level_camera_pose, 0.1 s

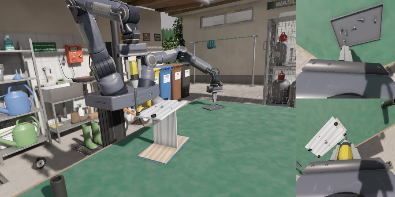R -62 78 760, 0 100 -1, -92 0 -39, 33. L 496 398 1476, 0 100 0, -99 0 -12, 0. Base. Camera 436, -2 23 97, 100 7 0
R484519440500600499408500461033 L624600619500600500401500488000 B500500500

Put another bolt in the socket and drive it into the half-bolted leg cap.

R485520440500600499408500461000
